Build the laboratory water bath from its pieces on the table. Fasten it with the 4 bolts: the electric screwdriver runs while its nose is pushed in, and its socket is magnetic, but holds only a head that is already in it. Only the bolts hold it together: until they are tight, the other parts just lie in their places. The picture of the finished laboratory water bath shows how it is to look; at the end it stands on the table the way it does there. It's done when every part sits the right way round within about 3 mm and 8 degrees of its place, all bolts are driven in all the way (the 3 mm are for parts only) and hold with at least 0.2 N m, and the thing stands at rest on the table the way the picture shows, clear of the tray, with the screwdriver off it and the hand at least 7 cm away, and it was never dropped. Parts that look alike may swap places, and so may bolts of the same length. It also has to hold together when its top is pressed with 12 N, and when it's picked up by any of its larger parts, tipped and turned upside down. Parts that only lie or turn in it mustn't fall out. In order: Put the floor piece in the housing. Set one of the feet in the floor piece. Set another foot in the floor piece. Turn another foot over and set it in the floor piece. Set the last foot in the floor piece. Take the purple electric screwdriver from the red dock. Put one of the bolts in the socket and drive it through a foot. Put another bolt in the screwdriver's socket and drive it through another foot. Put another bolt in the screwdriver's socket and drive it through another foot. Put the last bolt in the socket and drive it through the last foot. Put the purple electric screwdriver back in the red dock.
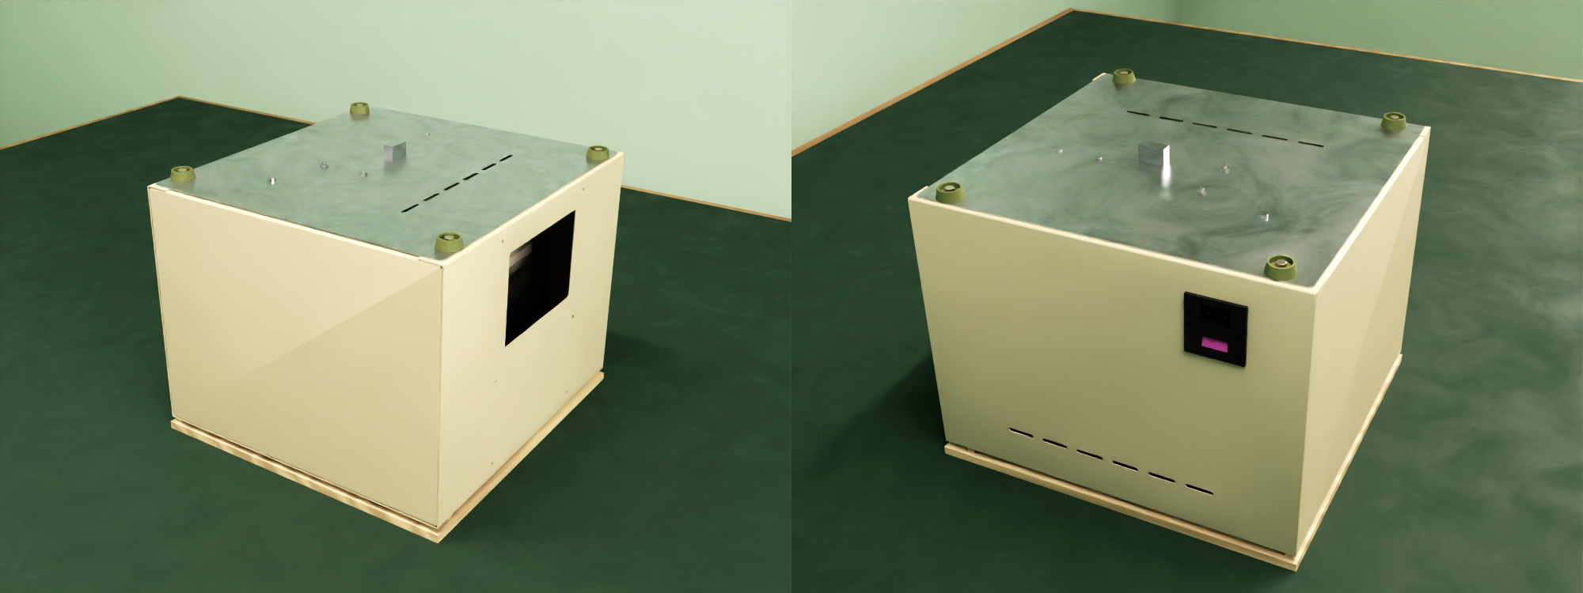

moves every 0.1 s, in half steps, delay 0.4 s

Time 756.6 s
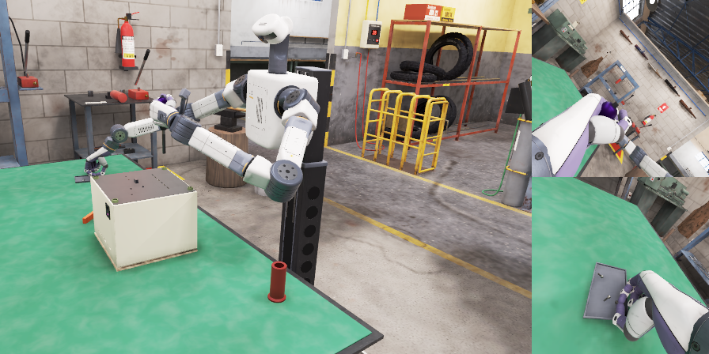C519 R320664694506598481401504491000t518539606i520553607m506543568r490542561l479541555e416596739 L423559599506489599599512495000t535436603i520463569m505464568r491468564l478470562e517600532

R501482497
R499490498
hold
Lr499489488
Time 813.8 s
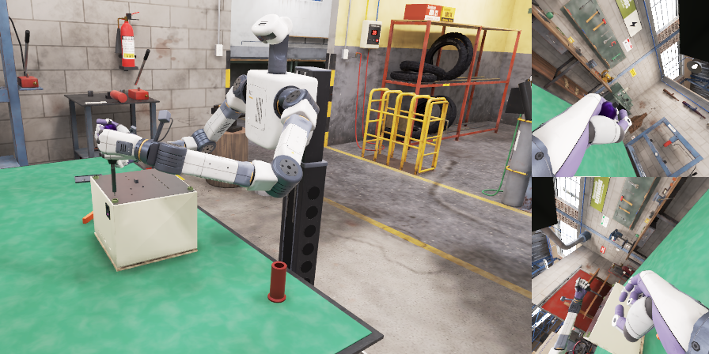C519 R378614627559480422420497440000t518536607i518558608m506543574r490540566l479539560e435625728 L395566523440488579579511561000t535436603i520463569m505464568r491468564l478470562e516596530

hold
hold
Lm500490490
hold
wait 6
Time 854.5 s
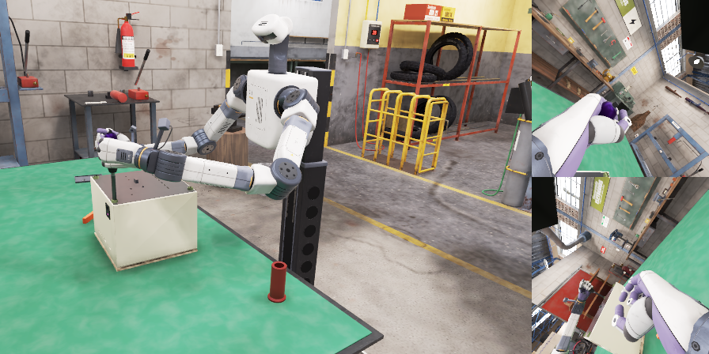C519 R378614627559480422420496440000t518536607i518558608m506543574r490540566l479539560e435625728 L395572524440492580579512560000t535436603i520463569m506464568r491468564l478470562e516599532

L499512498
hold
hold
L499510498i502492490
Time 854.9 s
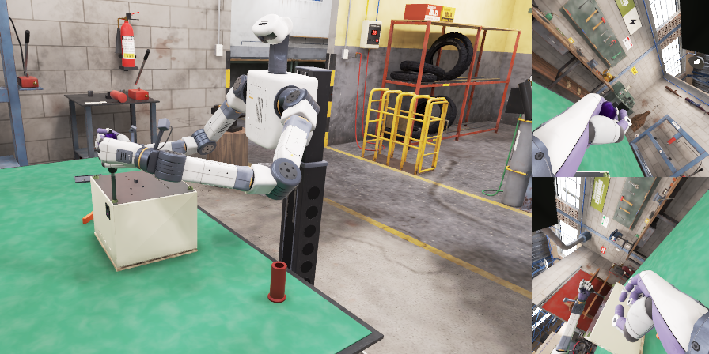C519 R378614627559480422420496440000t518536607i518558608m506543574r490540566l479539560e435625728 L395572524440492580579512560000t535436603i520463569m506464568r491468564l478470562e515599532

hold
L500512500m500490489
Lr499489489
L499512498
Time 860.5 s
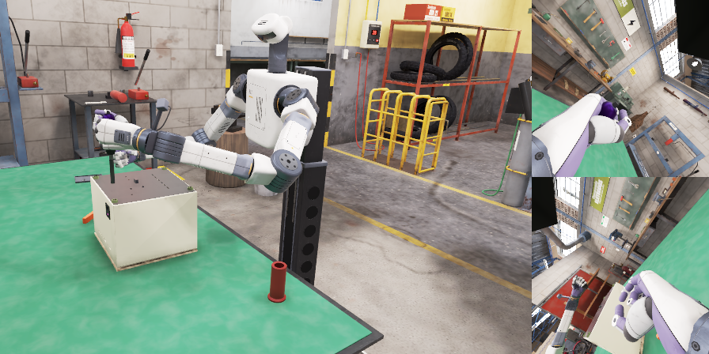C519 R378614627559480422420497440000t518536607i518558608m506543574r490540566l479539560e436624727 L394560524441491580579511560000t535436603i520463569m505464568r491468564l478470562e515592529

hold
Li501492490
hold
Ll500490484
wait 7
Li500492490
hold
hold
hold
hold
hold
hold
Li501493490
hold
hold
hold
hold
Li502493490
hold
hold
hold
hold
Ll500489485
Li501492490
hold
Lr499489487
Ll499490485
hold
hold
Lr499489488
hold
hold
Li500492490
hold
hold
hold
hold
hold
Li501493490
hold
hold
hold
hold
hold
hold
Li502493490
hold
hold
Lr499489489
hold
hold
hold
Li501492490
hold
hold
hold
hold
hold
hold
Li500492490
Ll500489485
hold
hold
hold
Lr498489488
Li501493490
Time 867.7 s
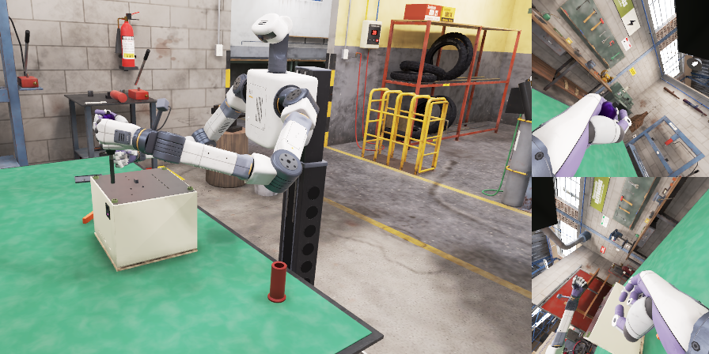C519 R378614627559480422420497440000t518536607i518558608m506543574r490540566l479539560e436624727 L394560524441491580579511560000t535436603i519463569m505464568r491468564l478470562e515592529

hold
hold
Lr499489488l499490485
hold
hold
hold
hold
Li502493490
hold
hold
hold
hold
hold
hold
Li501493490
hold
hold
hold
hold
hold
hold
Li500493490
Lr499489488
hold
hold
hold
hold
hold
hold
Li501493489l500489484
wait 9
Li502492490
Ll499490485
hold
hold
hold
hold
Li501492490
Ll500489485
hold
hold
hold
hold
Ll499490485
hold
hold
hold
hold
hold
Li500492490
hold
hold
hold
R500496500 L500496500
R500486500e499488503 L500486500
R500470500e499470503 L501468502i501493490e502468499
R501454502e500452500 L503452501e504450498
R501444502e500444500 L503444501e502442499
R501444502e502442499 L500444500e500442500
R500452500e501450497 L500452500e501450502
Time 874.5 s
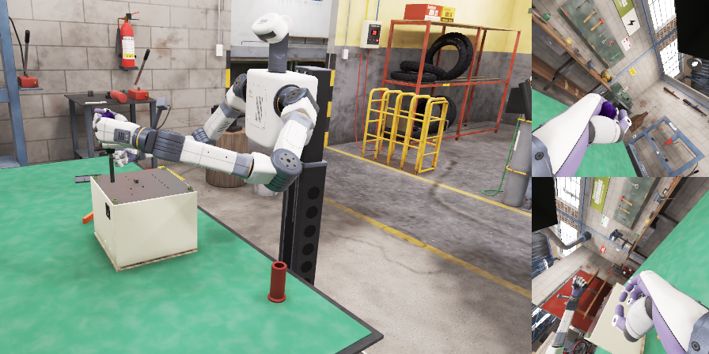C519 R378612627559480422420497440000t518536607i518558608m506543574r490540566l479539560e435622728 L394557523441491580579511560000t535436603i519463569m505464568r491468564l478470562e515589529

R500468500 L500466500
Re501482497 Li502493490
hold
hold
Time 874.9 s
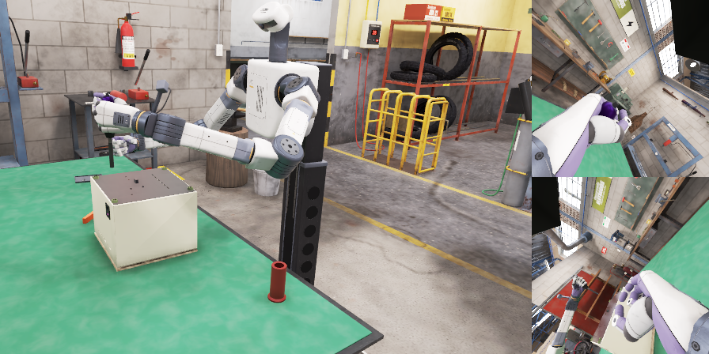C519 R378601627559480422420496440000t518536607i518558608m506543574r490540566l479539560e435612728 L394546523441491580579512560000t535436603i520463569m505464568r491468564l478470562e515579528

hold
hold
hold
hold
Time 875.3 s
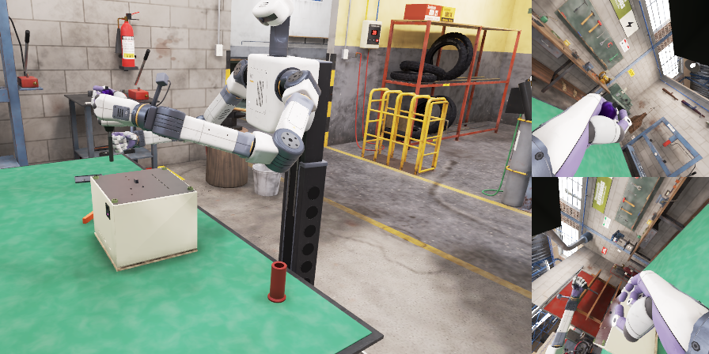C519 R378599627559480422420497440000t518536607i518558608m506543574r490540566l479539560e435609728 L395545523441491580579511560000t535436603i520463569m505464568r491468564l478470562e515577529

Li501492490 B500498502
B501495508
Ll500490484 B502490515
B503485521
B503479527
B503474534
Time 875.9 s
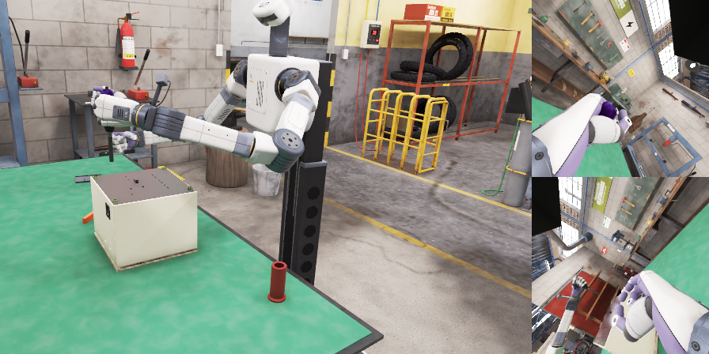C519 R378599627559480422420497440000t518536607i518558608m506543574r490540566l479539560e434609728 L395545523440491580579511560000t535436603i520463569m505464568r491468564l478470562e516577529

B504470540
B504465546
B503459551
Li500493490 B501455555
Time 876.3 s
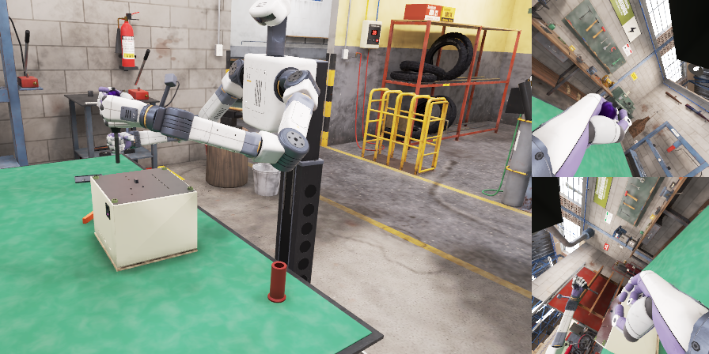C519 R377599622565480426424497435000t518536607i518558608m506543574r490540566l479539560e425609727 L401545520435491575575511566000t535436603i520463569m505464568r491468564l478470562e522577536

B499449561
B497445565
B495441569
B491438571
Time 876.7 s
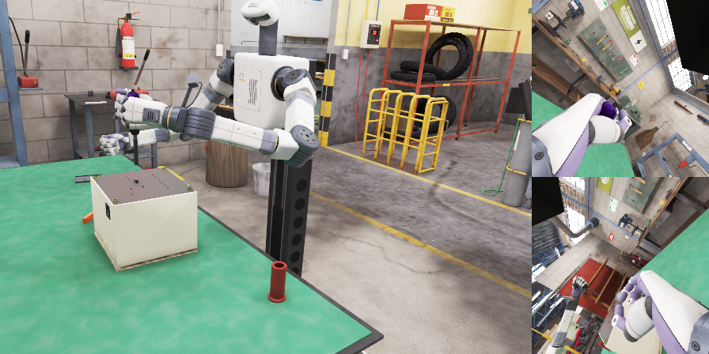C519 R375599615574480436435497424000t518536607i518558608m506543574r490540566l479539560e407609726 L413545517425491565564511576000t535436603i520463569m505464568r491468564l478470562e532577551

B486434574
B482432577
Li501493490 B478432579
B474432579
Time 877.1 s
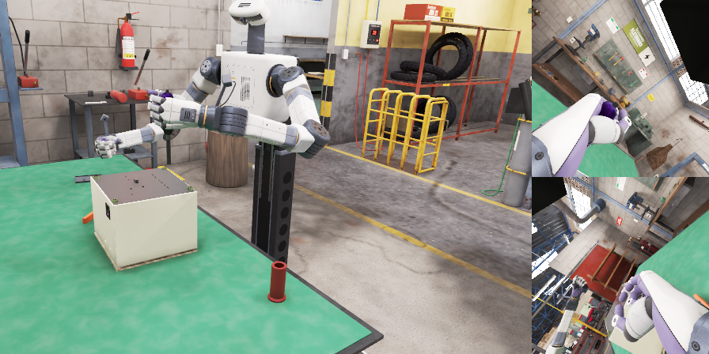C519 R376599609586480452451496413000t518536607i518558608m506543574r490540566l479539560e386609724 L433545521413491549548511587000t535436603i520463569m505464568r491468564l478470562e543577579

B469432581
Ll500489485 B465434581
B461437581
B458441580
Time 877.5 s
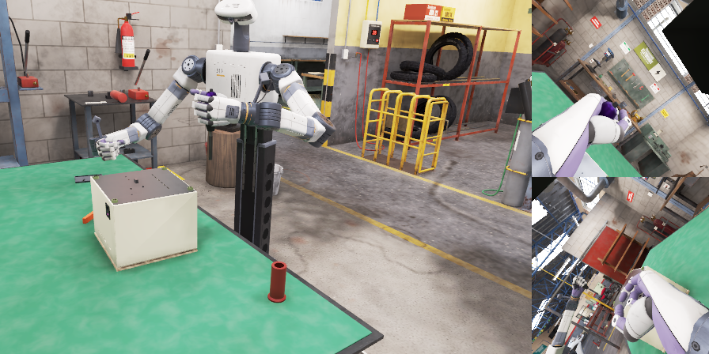C519 R382599609594480473472496404000t518536607i518558608m506543574r490540566l479539560e365609723 L458544536404492528527511596000t535436603i520463569m505464568r491468564l478470562e552577618

B457446577
Ll499490485 B455450576
B455456572
Li502493490 B456461569
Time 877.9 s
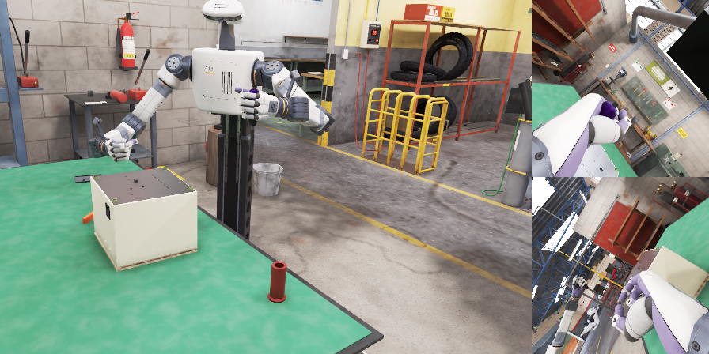C519 R394599615598480497496496400000t518536607i518558608m506543574r490540566l479539560e351609723 L485545563400492504503511599000t535436603i520463568m505464568r491468564l479470562e558577665

B456465567
B459471562
B461475558
B465480553
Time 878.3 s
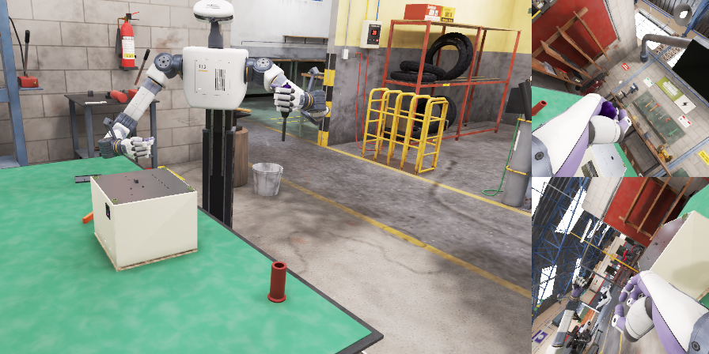C519 R409599627596480519518496402000t518536607i518558608m506543574r490540566l479539560e344609722 L509545596402492482481511598000t535436603i520463568m505464568r491468564l478470561e558577712

B469484547
Li501492490 B473487541
B476490537
B480492531
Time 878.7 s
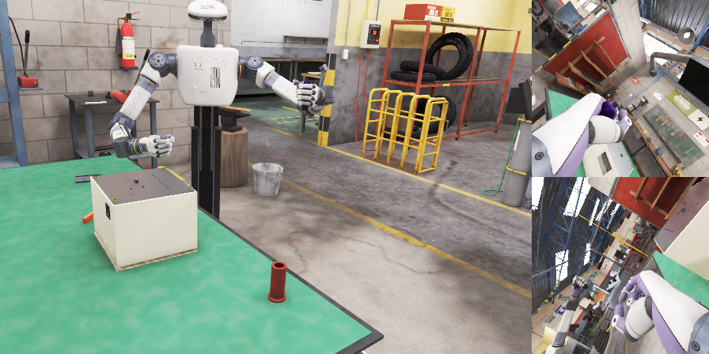C519 R424599641591480536536496407000t518536607i518558608m506543574r490540566l479539560e343609723 L528545629407492464463511592000t535436603i520463568m505464568r491468564l478470561e555577750

B484494524
B489496517
B493498511
hold
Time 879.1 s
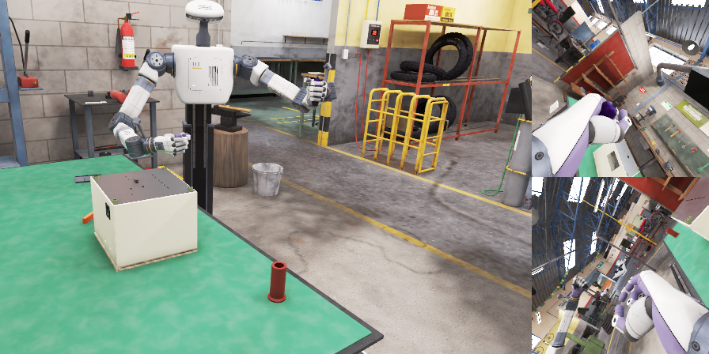C519 R435599651586480547547496412000t518536607i518558608m506543574r490540566l479539560e344609723 L539545652412492453452511587000t535436603i520463568m505464568r491468564l478470561e552577774

hold
hold
Lm499490490l500490486
Li500492491
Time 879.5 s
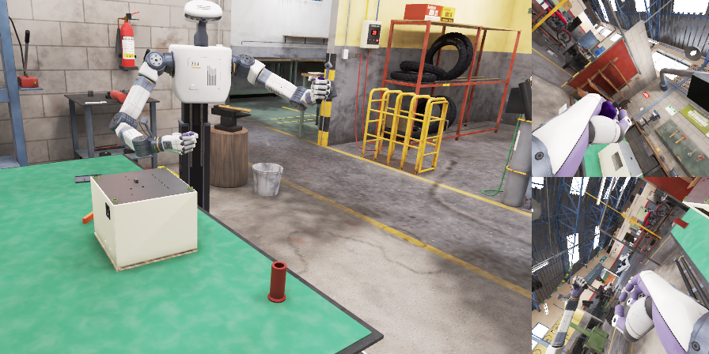C519 R439599655584480551551496414000t518536607i518558608m506543574r490540566l479539560e345609723 L543544661414492449449511585000t535436603i520463568m505464568r491468564l478470561e551577781

hold
hold
hold
Lm500490490
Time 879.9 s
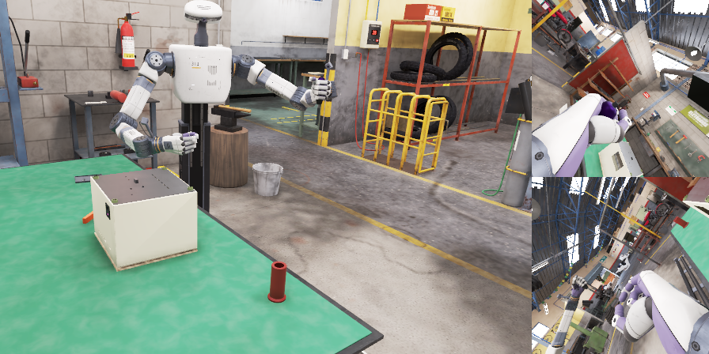C519 R439599655584480551551497414000t518536607i518558608m506543574r490540566l479539560e345609723 L543545661414491449449511585000t535436603i520463568m505464568r491468564l478470561e551577781

Li501493490
hold
hold
hold
Lr498489489l499490486
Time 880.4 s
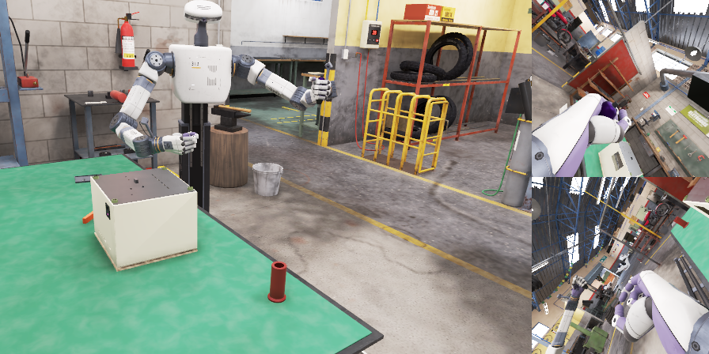C519 R439599655584480551551497414000t518536607i518558608m506543574r490540566l479539560e345609723 L544545661414491449449511585000t535436603i520463568m505464568r491468564l478469562e551577781

Li502493490m500490490
hold
hold
Lr499489489
hold
hold
hold
hold
Li501492491
Ll500490486
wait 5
Lm501490490
hold
Lr499489489
hold
Lm500490490
R490504502496498502500 Li500493490
R474510504492494506500t500499500
R452522509483490511500 Lm499490490
R434530514476484516500i500501500
R423536519473482518500
R420538520471480519500
R418536521471480519500 Li501493490
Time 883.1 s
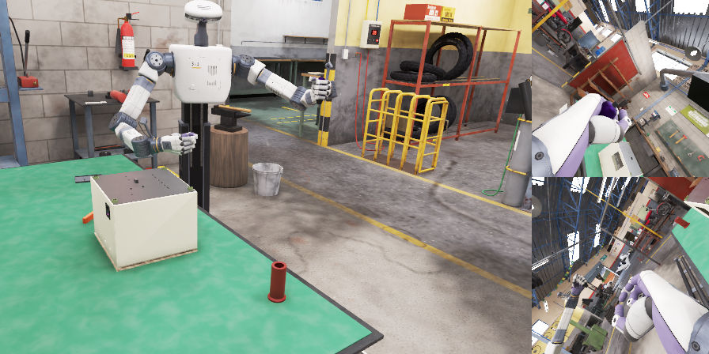C519 R437600656583483552552495415000t518536607i518558608m506543574r490540566l479539560e344609723 L544545661414491449449511585000t535436603i520463568m506464568r491468564l478469562e551577781

R417532519470480517500t500499500
R416534517470480517500e463470494
R417534519470480517500i500501500
R420536520470482517500
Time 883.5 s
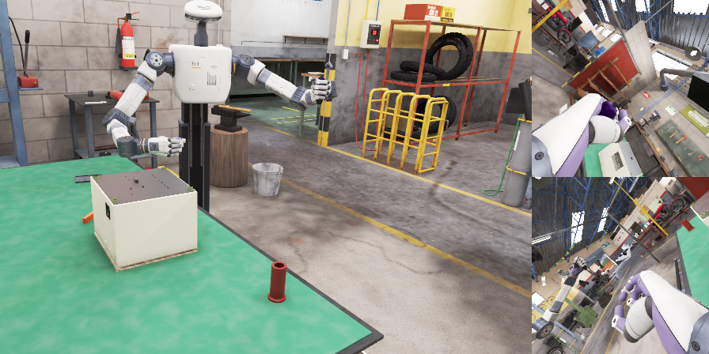C519 R420609660577505564564487424001t518535607i518559608m506543574r490540566l479539560e335604722 L544545661414491449449511585000t535436603i519463568m505464568r491468564l478469562e551577781

R423538523469480515500
R421540524469480515500
R417540524469480515500t500499500 Lm500490490
R414538523469482515500 Li502493490
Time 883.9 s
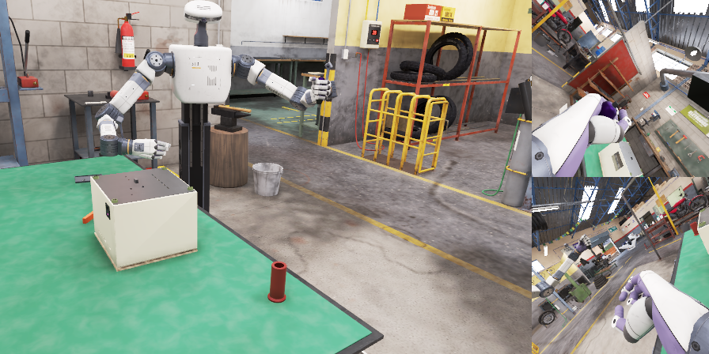C519 R403616664566527570575480437002t518535607i518559608m506543574r490540566l479539560e328598722 L544545661414491449449511585000t535436603i520463568m505464568r491468564l478469562e551577781

R414536523469480513500i500501500
R414536523469480513500e467472509
R415536524469480513500
R417534525468480511500
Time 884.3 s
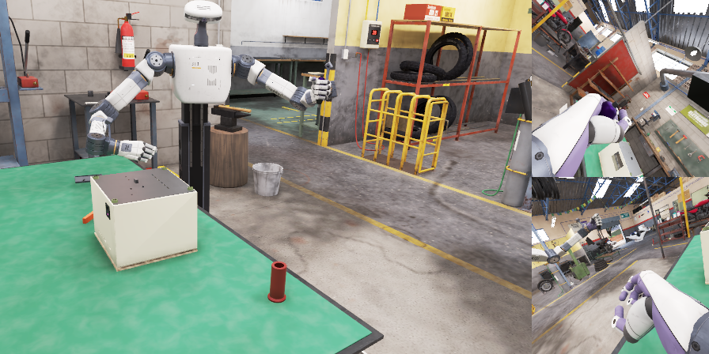C519 R387625669553548570584477452002t517534607i518560608m506543574r490540566l479539560e322594723 L544545661414491449449511585000t535436603i520463568m505464568r491468564l478469562e551577781

R416534528468480511500t500499500
R417534525468482511500
R419534525468482511500i499501500 Ll499490486
R420538527467480509500 Li501492490
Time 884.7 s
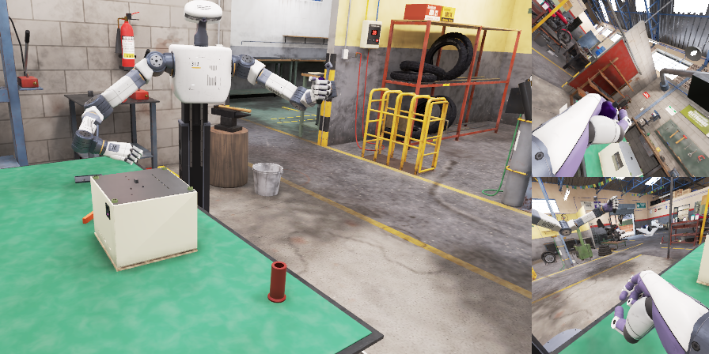C519 R369633673539567563592476468003t517534607i518561608m506543574r490540566l479539560e315589726 L544545661414491449449511585000t535436603i520463568m505464568r491468564l478469562e551577781

R422540526467480509500t500499500
R421542528467480509500
R423540529467482509500 Ll500491486
R423540529467482509500e468468533
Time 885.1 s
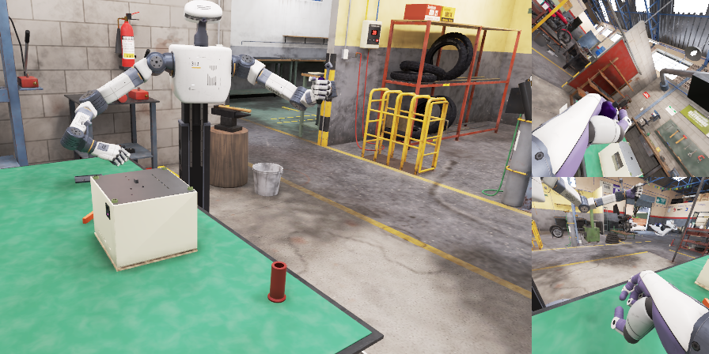C519 R352641678527582550596477486004t517533607i518561608m506543574r490540566l479539560e308585731 L544545661414491449449511585000t535436603i520463568m505464568r491468564l478469562e551577781

R423540528468482507500i500501500
R431534522472484505500
R447526518478488505500
R468514511486492503500 Li501492491
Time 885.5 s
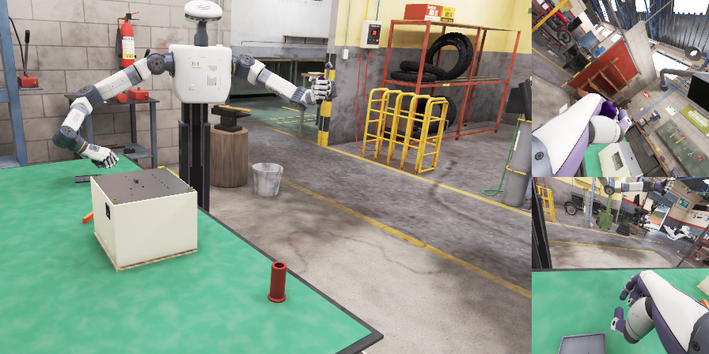C519 R336649683516593533598482503005t517532607i518562608m506543574r490540566l479539560e302580738 L544545661414491449449511585000t535436603i520463568m505464568r491468564l478469561e551577781

R487506505
hold
hold
hold
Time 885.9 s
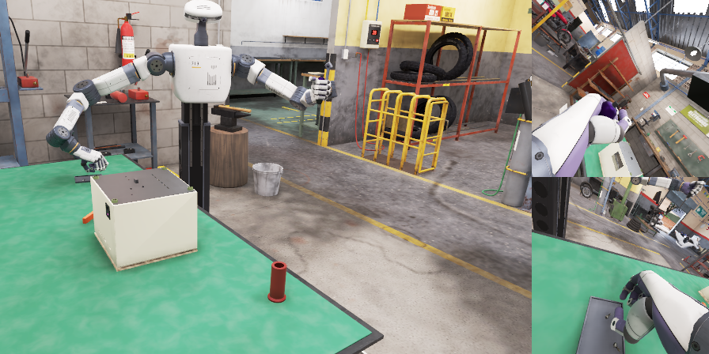C519 R324656686510598517598487516006t517532607i518563608m506543574r490540566l479539560e298576742 L543545661414491449449511585000t535436603i520463568m505464568r491468564l478469561e551577781

R498500501
hold
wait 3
Li500493490m501490490
hold
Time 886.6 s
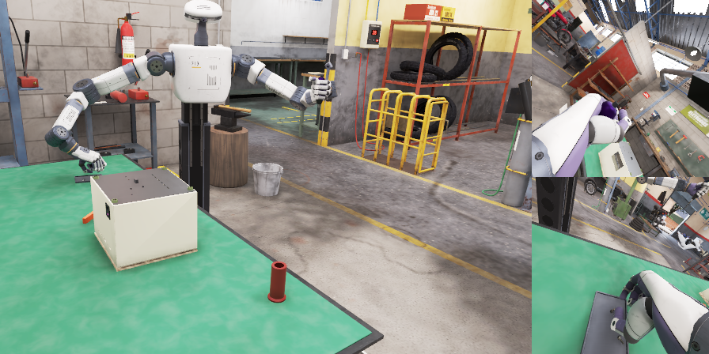C519 R323656687510598516598487517006t517532607i518563608m506543574r490540566l479539560e298576742 L544545661414491449449511585000t535436603i520463568m505464568r491468564l478470561e551577781

hold
Ll500491485
hold
Li501493490m500490490
hold
hold
Lm499490490
hold
hold
hold
hold
hold
hold
hold
Li502493490
hold
hold
hold
hold
hold
Li501492491
Lm500490490
hold
hold
hold
hold
Ll501491486
hold
hold
hold
Li500493490
hold
hold
hold
Ll500491486
hold
hold
Li501493490r498489489
hold
Lm501491490
hold
hold
hold
Lr499489489
Lm500491490l499491486
Li502492491
hold
hold
Lm499490490
hold
hold
Li501493490
Ll500491486
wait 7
Li500492490
Ll501491485
hold
hold
Lm500491490
hold
hold
Li501493491
Ll500491486
Lr499489489
hold
hold
Li502493490
hold
Lm501490490
hold
hold
hold
Li501492491
Lm499491490
hold
Ll499491486
hold
hold
hold
Li501493490
Ll500491486
hold
hold
hold
hold
hold
Li500492491
hold
hold
hold
hold
hold
Li501493490
Ll501491485
hold
hold
hold
Li501493490
hold
Lm501490490
R500504500
R499510498 Ll500491486
R497518499
R497520497
R497520499 Lm500490490
R497520499 Li502493491
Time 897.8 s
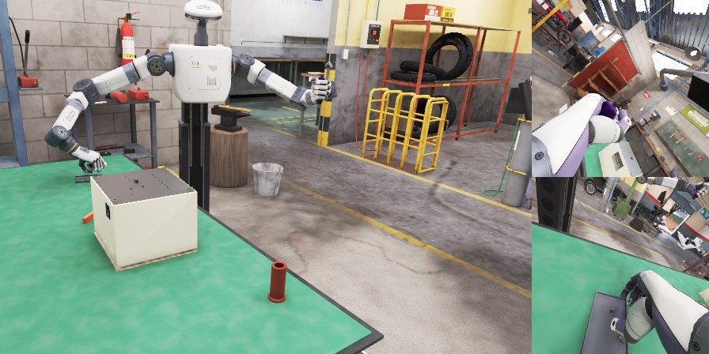C519 R323657686510598516598488517006t517532607i518563608m506543574r490540566l479539560e299577742 L544545661414491449449511585000t535436603i520463568m506464568r491468564l479469561e551577781

R497518499 Lm499490490
R499514498
R497508499
R498510501
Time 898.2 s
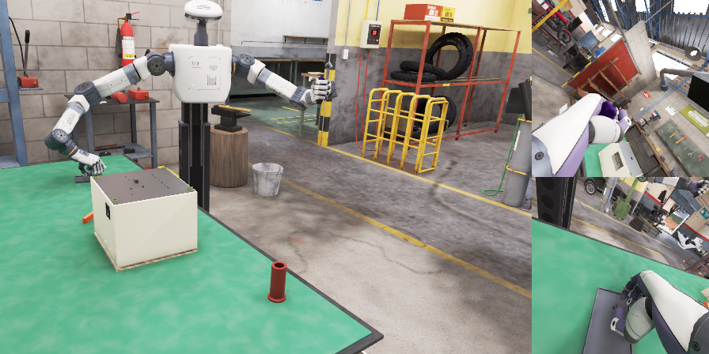C519 R322661686510598516598487517006t517532607i518563608m506543574r490540566l479539560e301581741 L544545661414491449449511585000t535436603i520463568m506464568r491468564l478469561e551577781

R498510501
Li501492490r499489488
Rt500498501 Ll499491486
hold
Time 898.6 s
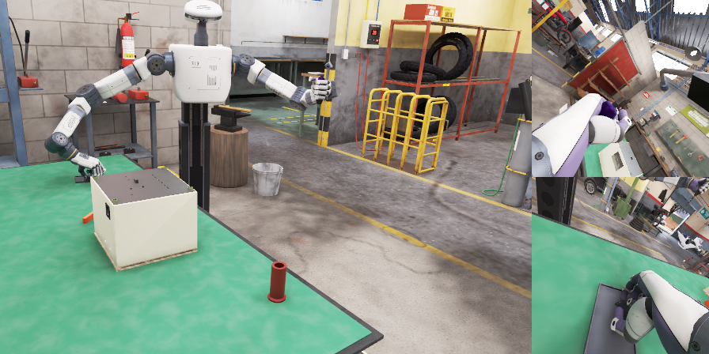C519 R322663686510598516598487517005t517533606i518563608m506543574r490540566l479539560e302582741 L544545661414491449449511585000t535436603i520463568m505464568r491468564l478469561e551577781

Rt500497502
Rt500497503
R501506502t500497503 Li501492491l500491486
Rt500497503
Rt500496503
hold
Rt499496504
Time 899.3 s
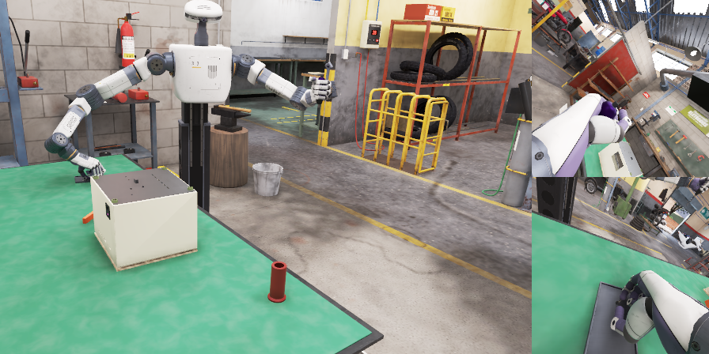C519 R322663686509598516598488517005t518533605i518563608m506543574r490540566l479539560e302582740 L544545661414491449449511585000t535436603i520463568m505464568r491468564l478470561e551577781

Lr498489489
Rt499501503i500495500
Rt500503501
Rt500503500i501495500
Rt500503500i501495500
Ri501495500
Ri501495499 Li500493490r499489489
Rt500498501i500498499
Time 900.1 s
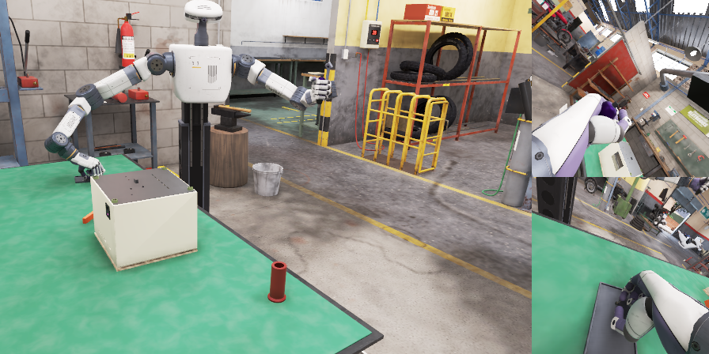C519 R322663686509598516598488517002t518534606i518559608m506543574r490540566l479539560e302582740 L544545661414491449449511585000t535436603i520463568m505464568r490468564l478470561e551577781

Rt500499500i500498498m500500498r500501498l500500498 Lm500490490
Ri500498499m500500497r500500497
Rt500500501m500500497l500500497 Ll501491486
Rm500500497r500500497
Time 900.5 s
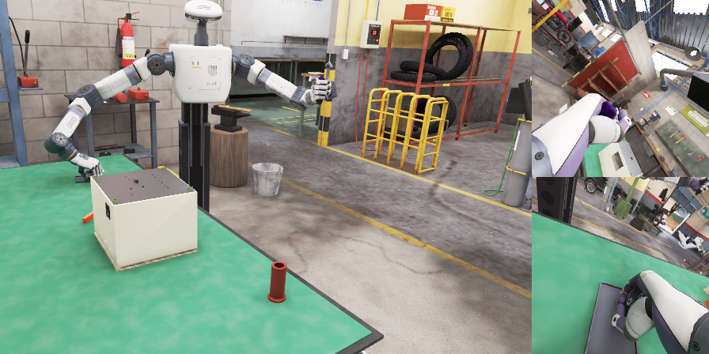C519 R322663686509598516598488517000t518538605i519553608m506543574r490540566l479539560e302582740 L544545661414491449449511585000t535436603i520463568m505464568r491468564l478470561e551577781

Rl500501498 Li501493490
Rt500501501m500501498
Rr500501498
Rl500500499
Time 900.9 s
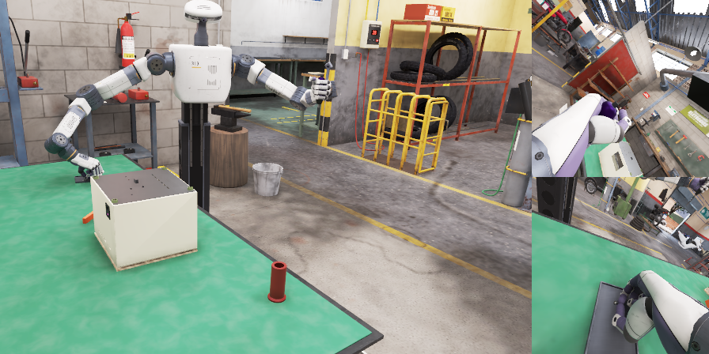C519 R322664686510598516598488517000t518537604i519551607m506543571r490540564l479539557e302583740 L544545661414491449449511585000t535436603i519463568m505464568r491468564l478469561e551577781

hold
hold
Lr499489489
hold
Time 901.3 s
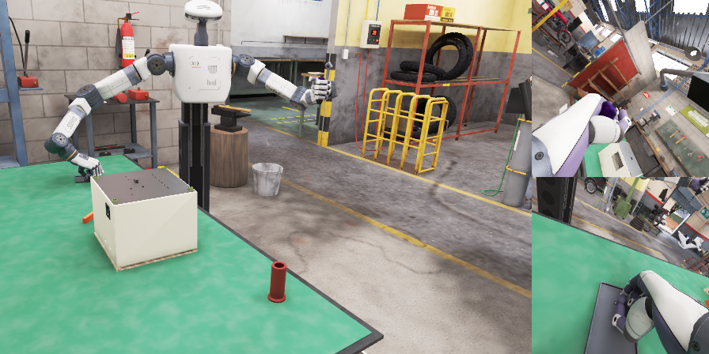C519 R322664686510598516598488517000t518538605i519552607m507544569r490541560l478540555e302583740 L544545661414491449449511585000t535436603i520463568m505464568r491468564l479469561e551577781

R501500502 Li502493490l500491486
R501494502
R502486499i500498499
R501480497t500501500
R500476500
R499476503
R501484502 Li501492491
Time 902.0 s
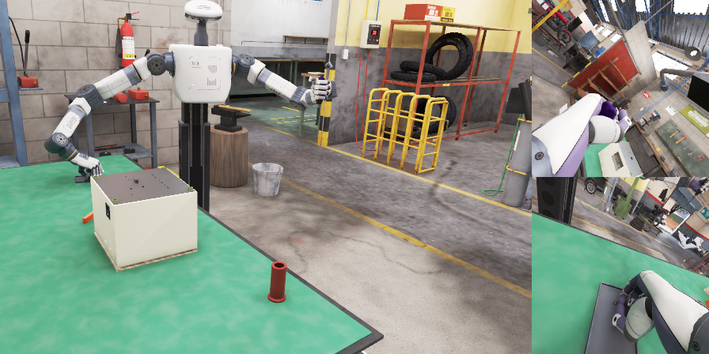C519 R322663686510598516598488517000t518538605i519551607m507544569r490541560l478540555e302582741 L544545661414491449449511585000t535436603i520463568m505464568r491468564l478469561e551577781

R500494500
R499498498
hold
Ri500498500
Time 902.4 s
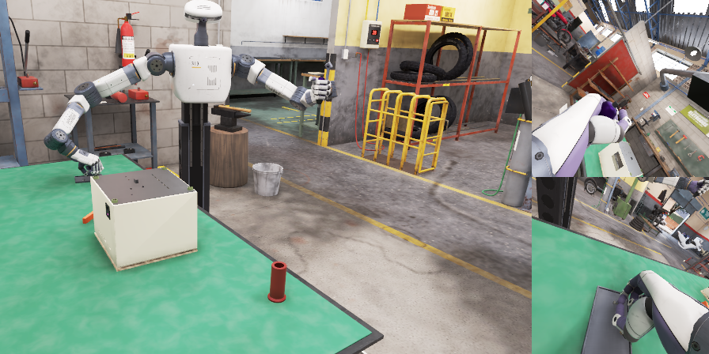C519 R322659686510598516598488517000t518538606i519551607m507544569r490541560l478540555e300579742 L544545661414491449449511585000t535436603i520463568m505464568r491468564l478469561e551577781

hold
Rt500502499 Ll499491486
Rt500503499
Li500493490
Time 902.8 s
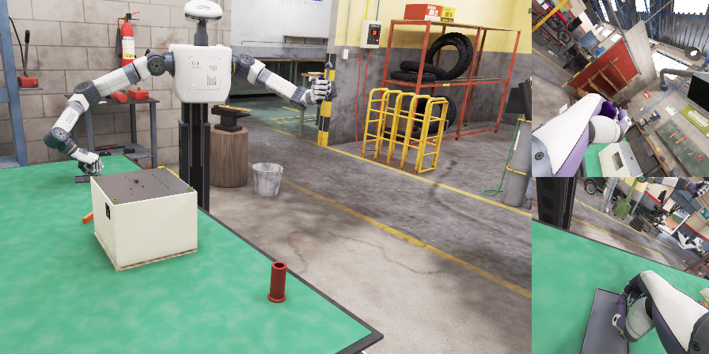C519 R322658686510598516598488517000t518538606i519551607m507544569r490541560l478540555e300579742 L544545661414491449449511585000t535436603i520463568m505464568r491468564l478469561e551577781

hold
hold
Lm501490490l500491486
hold
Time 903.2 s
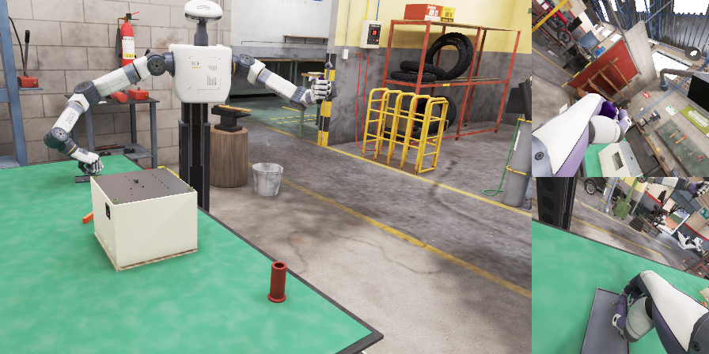C519 R322658686510598516598487517000t518538606i519551608m507544568r490541560l478540555e300579742 L544545661414491449449511585000t535436603i520463568m505464568r491468564l478470561e551577781

hold
hold
Li501492491
Lm500490490
hold
hold
Lm499490490
hold
hold
hold
Li502493490l501491486
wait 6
Li501493490
hold
Ll500491486
hold
hold
hold
Lm500490490
Li500492490
hold
R500504500
R498516501
R499526503
R499528503
R499520503i500497498 Ll499491486
R498514501 Li501493491
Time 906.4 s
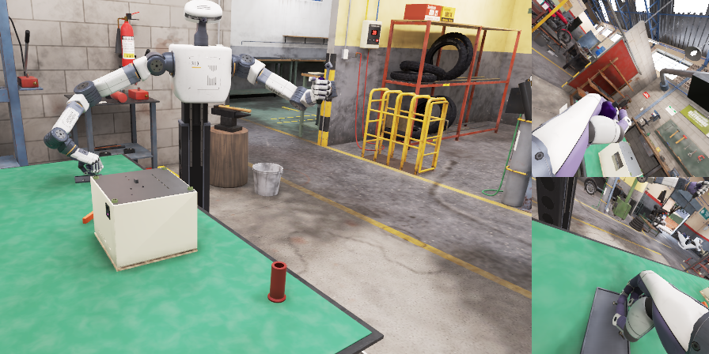C519 R322659686510598516598487517000t518538606i519551608m507544568r490541560l478540555e300580741 L544545661414491449449511585000t535436603i520463568m505464568r491468564l478469561e551577781

R500510500t500501499i500498499
Rt500501500i500499500
Rt500498500i500502500
Rt500497500i500503500 Ll500491486
